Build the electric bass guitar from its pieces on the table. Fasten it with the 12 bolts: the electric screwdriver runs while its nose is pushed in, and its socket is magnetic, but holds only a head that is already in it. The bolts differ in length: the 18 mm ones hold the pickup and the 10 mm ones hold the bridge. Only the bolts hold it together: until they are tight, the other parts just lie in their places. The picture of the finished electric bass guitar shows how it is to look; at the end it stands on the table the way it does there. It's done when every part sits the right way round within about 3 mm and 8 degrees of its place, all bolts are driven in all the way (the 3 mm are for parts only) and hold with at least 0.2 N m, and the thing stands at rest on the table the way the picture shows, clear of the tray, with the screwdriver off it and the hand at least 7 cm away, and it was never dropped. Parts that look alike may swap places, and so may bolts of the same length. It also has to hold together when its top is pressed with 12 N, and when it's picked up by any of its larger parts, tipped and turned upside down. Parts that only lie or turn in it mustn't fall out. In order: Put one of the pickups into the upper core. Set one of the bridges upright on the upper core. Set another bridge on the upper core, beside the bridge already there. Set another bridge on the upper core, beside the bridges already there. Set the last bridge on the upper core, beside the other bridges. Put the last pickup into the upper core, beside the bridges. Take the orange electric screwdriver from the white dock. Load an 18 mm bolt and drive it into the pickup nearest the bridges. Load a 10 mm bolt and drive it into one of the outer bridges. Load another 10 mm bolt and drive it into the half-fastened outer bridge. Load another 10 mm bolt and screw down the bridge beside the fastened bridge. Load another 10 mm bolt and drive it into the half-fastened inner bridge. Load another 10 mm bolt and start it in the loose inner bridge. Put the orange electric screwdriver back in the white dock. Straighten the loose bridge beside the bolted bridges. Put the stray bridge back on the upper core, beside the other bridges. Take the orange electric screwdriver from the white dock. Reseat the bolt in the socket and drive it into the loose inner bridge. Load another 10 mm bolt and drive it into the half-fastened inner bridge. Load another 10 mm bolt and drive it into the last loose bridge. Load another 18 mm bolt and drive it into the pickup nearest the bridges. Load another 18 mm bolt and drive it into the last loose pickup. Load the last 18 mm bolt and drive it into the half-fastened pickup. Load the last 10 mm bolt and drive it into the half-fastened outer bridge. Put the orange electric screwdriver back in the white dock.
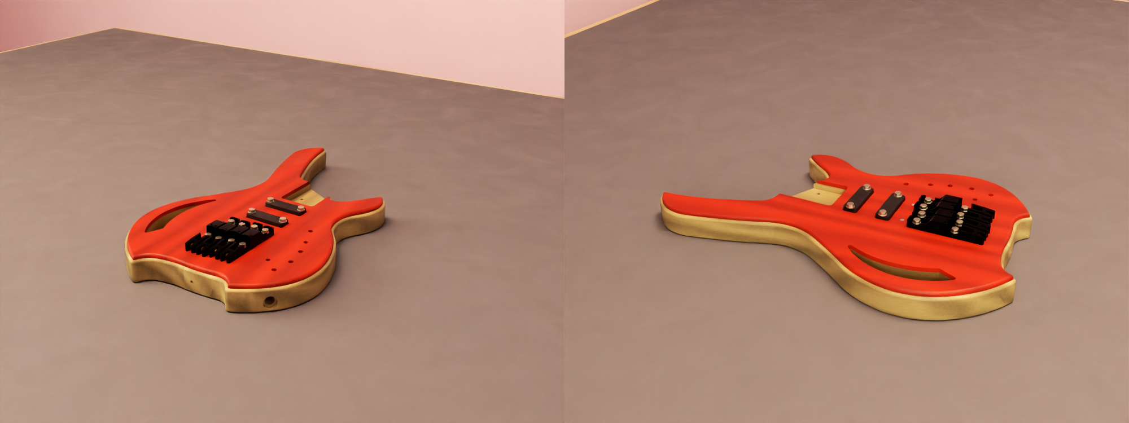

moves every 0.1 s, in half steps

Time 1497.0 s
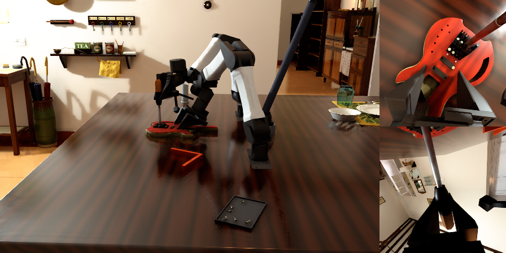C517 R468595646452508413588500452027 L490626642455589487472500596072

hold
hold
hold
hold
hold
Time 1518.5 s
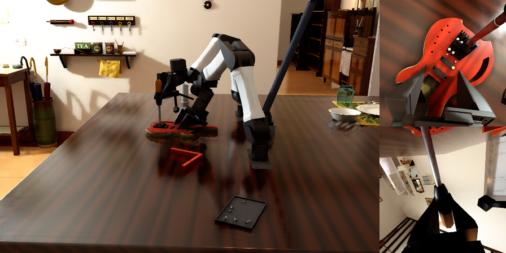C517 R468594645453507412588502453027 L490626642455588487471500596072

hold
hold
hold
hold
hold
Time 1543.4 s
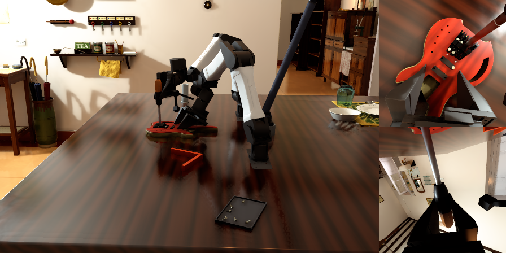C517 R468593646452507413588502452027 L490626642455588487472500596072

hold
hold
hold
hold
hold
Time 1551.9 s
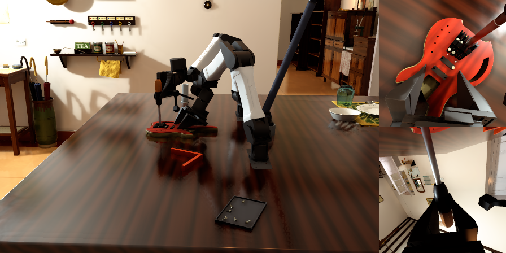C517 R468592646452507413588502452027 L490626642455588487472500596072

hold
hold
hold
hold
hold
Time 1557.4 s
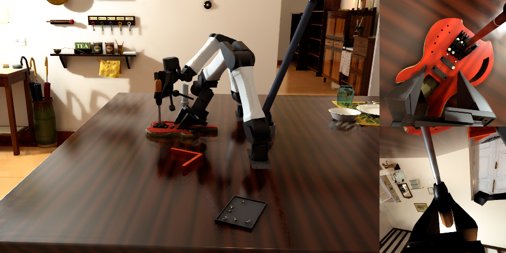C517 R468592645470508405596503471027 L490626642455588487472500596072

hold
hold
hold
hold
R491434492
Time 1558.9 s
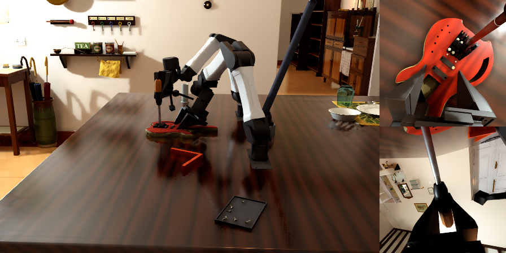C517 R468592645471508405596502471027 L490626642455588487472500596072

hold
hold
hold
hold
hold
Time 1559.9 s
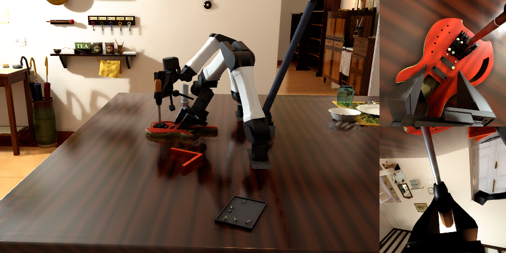C517 R468592645471508405596502471027 L490626642455588487472500596072

hold
hold
hold
hold
hold
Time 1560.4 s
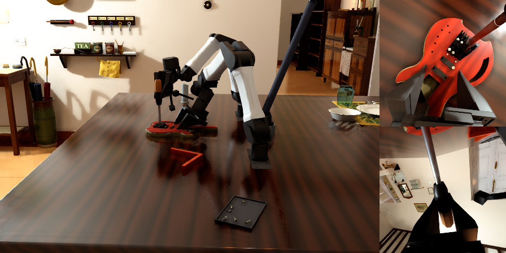C517 R468592645471508405596502471027 L490626642455588487472500596072

hold
hold
hold
hold
hold
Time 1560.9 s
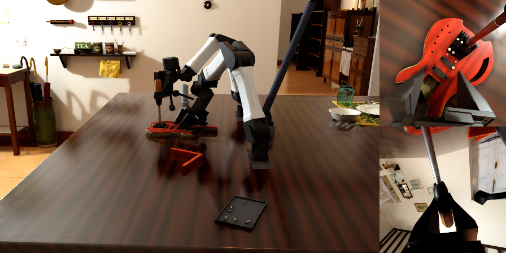C517 R468592645471508405596502471027 L490626642455588487472500596072

hold
hold
hold
hold
hold
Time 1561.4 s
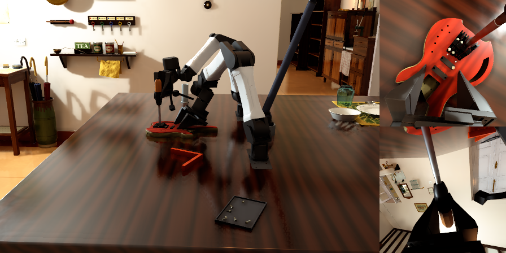C517 R468592645471508405596502471027 L490626642455588487472500596072

hold
hold
hold
hold
hold
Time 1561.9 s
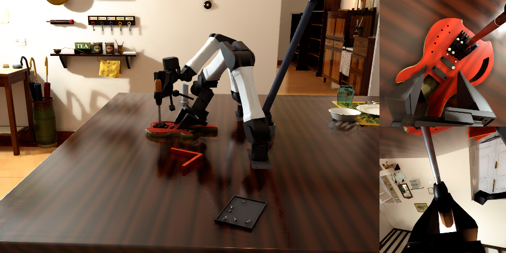C517 R468592645471508405596502471027 L490626642455588487472500596072

hold
hold
hold
hold
hold
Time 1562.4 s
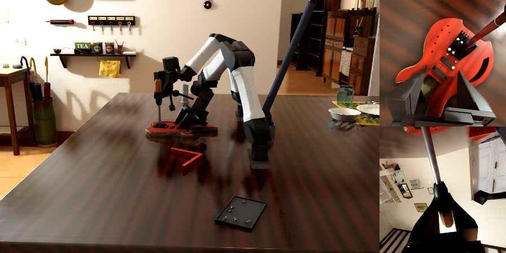C517 R468592645471508405596502471027 L490626642455588487472500596072

hold
hold
hold
hold
hold
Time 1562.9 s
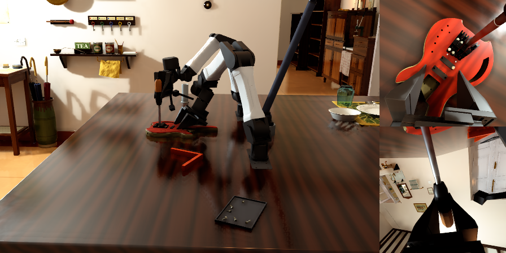C517 R468592645471508404596503472027 L490626642455588487472500596072

hold
hold
hold
hold
hold
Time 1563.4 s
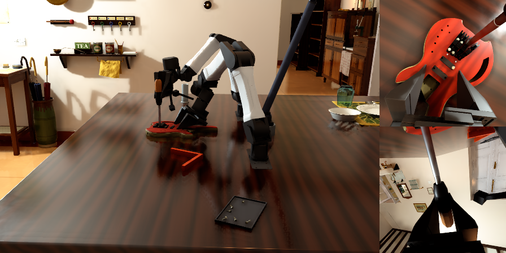C517 R468592645472507404596503472027 L490626642455588487472500596072

hold
hold
hold
hold
hold
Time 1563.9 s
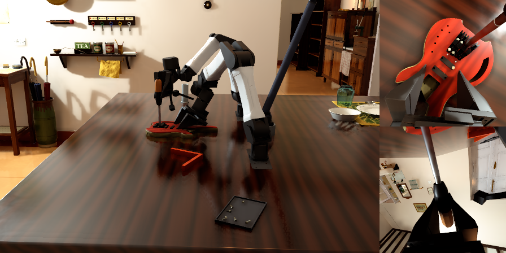C517 R468592645472507404596503472027 L490626642455588487472500596072

hold
hold
hold
hold
hold
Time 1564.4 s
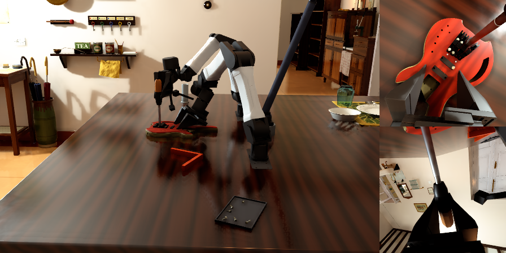C517 R468592645471507404596502472027 L490626642455588487472500596072

hold
hold
hold
hold
hold
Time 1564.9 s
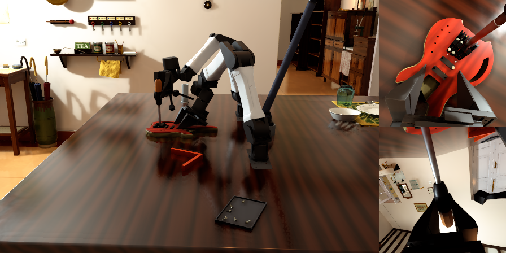C517 R468592645471507404596502472027 L490626642455588487472500596072

hold
hold
hold
hold
hold
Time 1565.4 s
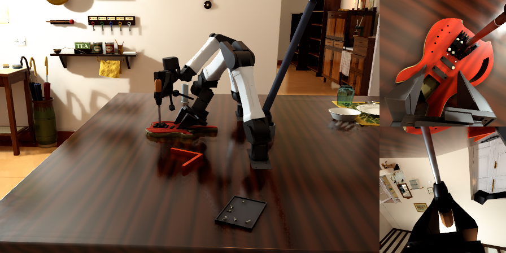C517 R468592645471507404596502472027 L490626642455588487472500596072

hold
hold
hold
hold
hold
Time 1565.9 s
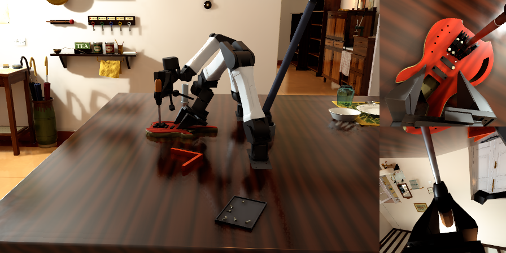C517 R468592645471507404596502472027 L490626642455588487472500596072

hold
hold
hold
hold
hold
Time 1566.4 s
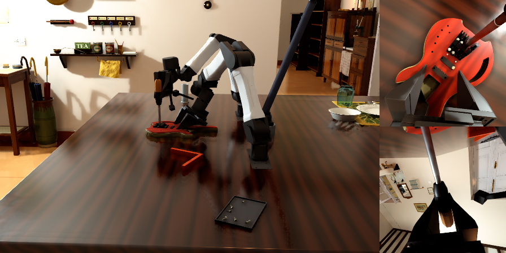C517 R468592645471507404596502472027 L490626642455588487472500596072

hold
hold
L532548493499502473500
L535550492498502472500
L535552492
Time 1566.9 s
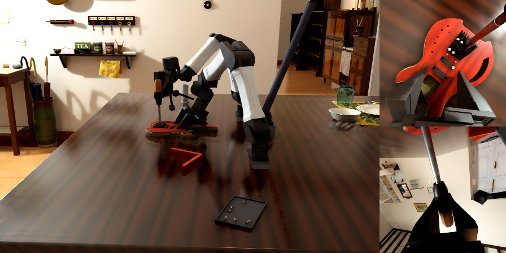C517 R468592645472507404596502472027 L490626642455588487472500596072

L537554492499502470500
L539556493
L539556493497502469500
L539554493
hold
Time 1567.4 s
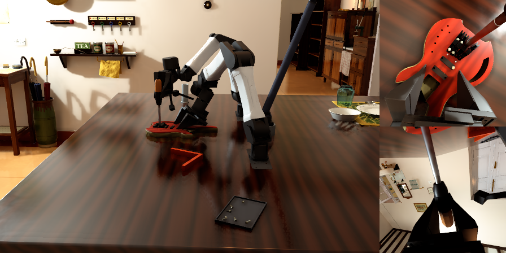C517 R468592645472507404596502472027 L490627642455588486472501596072

hold
hold
hold
hold
hold
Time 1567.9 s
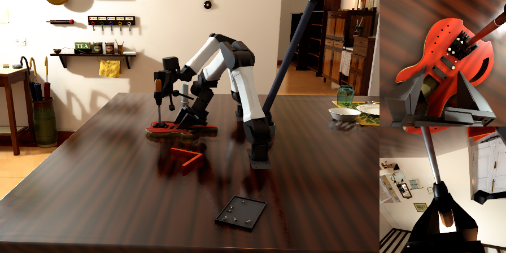C517 R468592645472507404596503472027 L490626642455588486472501596072

hold
hold
hold
hold
hold
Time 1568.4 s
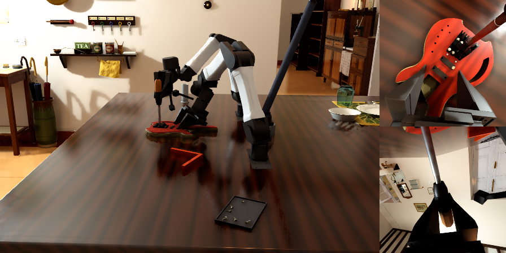C517 R468592645472507404596503472027 L490626642455588486472501596072

hold
hold
R492434490
R492432490488494535500
R491428489
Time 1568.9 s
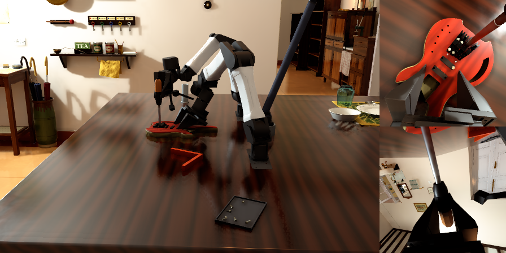C517 R468592645472507404596503472027 L490626642455588486472501596072

R491424489487494537500
R492420490485494539500
R492418490484494540500
R493418493482494541500
R495418494
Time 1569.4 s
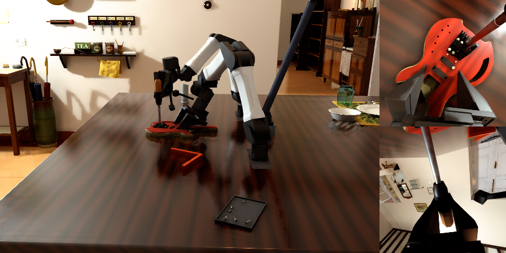C517 R468592645471507404596502471027 L490626642455588486472501596072

R495420497480494540500
R495426497481494538500
R493432495483492532500
R488436492487494530500
R486438488491494528500
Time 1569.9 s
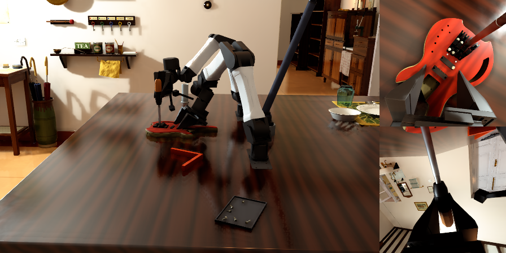C517 R468592646471505404596501471027 L490626642455588486472501596072

R484436484494496530500
R484430484496498531500
R487428484495498535500
R488424482495498538500
R491422482495498543500
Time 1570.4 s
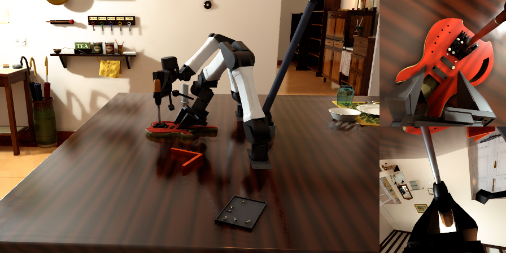C517 R467592645472508404596501472027 L490626642455588486472501596072

R493422483494498544500
R494416484489496548500
R494408488485496550500
R498406492481494552500
R502404494478494553500
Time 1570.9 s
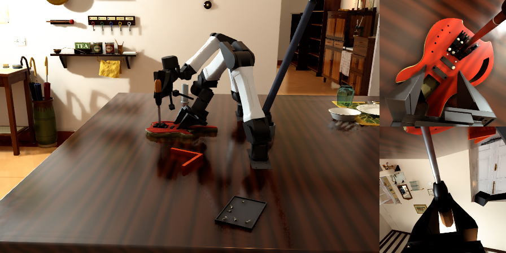C517 R468592644471510405596504471027 L490626642455588486472501596072

R501408496477492550500
R498414496476492545500
R495416497
R492418497478490538500
R491422496479490537500
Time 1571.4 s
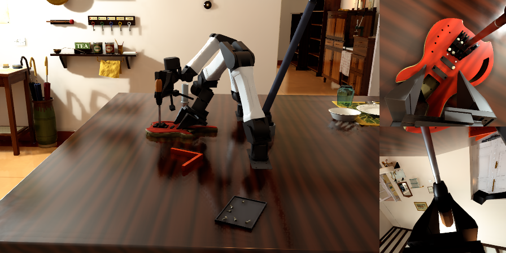C517 R468592646470506405595504470027 L490626642455588486472501596072

R492430494483492532500
R492432490487494533500
R492428487491496535500
R490426486492496536500
R489424485494496537500
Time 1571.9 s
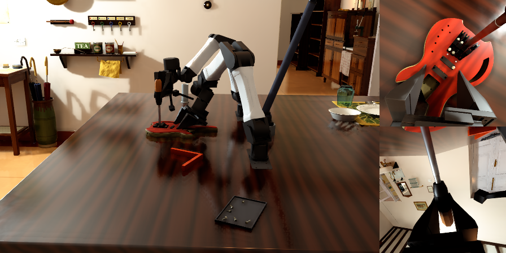C517 R468592646471505404596502471027 L490626642455588486472501596072

R491422484493496539500
hold
R494420488
R492420490
hold
